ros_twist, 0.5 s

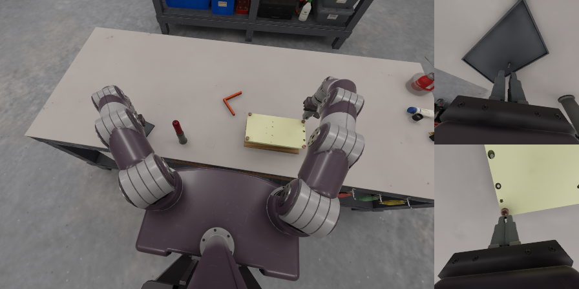R 575 -369 134, -1 1 -100, 0 100 1, 5. L 378 500 36, -21 -10 -97, 41 -91 0, 12. Base. Camera 2 10 930, 39 6 -92, 16 -99 0

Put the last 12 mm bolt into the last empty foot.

right_twist: {linear: {x: 0.000, y: 0.000, z: 0.000}, angular: {x: 0.00, y: 0.00, z: 0.00}}
right_gripper: {position: 0.000}
left_twist: {linear: {x: 0.005, y: -0.003, z: -0.023}, angular: {x: 0.00, y: -0.01, z: 0.01}}
left_gripper: {position: 0.008}
cmd_vel: {linear: {x: 0.000, y: 0.000}, angular: {z: 0.000}}
